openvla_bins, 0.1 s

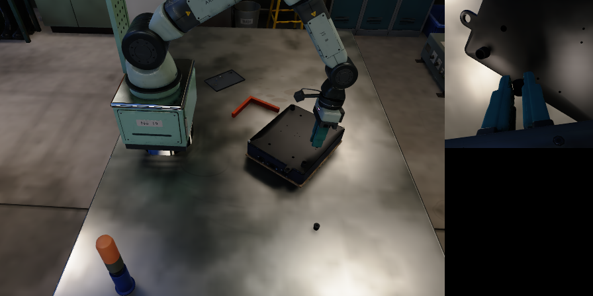R 283 -22 1030, -13 81 58, 1 -58 81, 14. Camera 831, -1 -71 -71

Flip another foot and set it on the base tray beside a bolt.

139 119 137 133 138 119 32
